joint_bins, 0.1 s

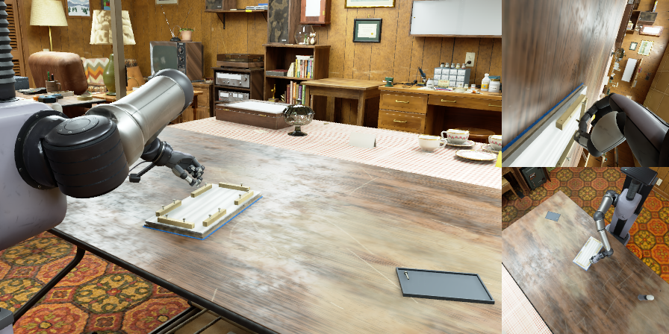R joints 106 -5 47 72 -114 -80 60, 597 -23 45, 7 -75 -65, 99 11 -1, 0, tips 15 33 90, 16 44 92, 5 36 59, -8 34 53. Torso joints 648. Base. Camera -432 -660 438, 87 41 -27, 43 -90 1

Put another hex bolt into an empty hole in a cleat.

123 119 121 120 126 121 125 2 128 128 128 128 128 128 128 128 128 128 128 128 128 128 128 128
